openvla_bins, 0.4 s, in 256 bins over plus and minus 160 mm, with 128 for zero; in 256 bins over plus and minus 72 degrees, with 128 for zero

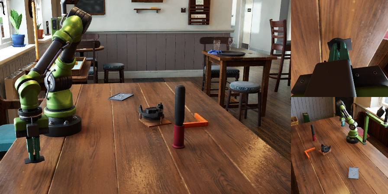R -349 182 991, -1 97 26, -91 10 -40, 7. Camera 489, 0 -97 -26

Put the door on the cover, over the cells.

181 86 125 128 128 128 11
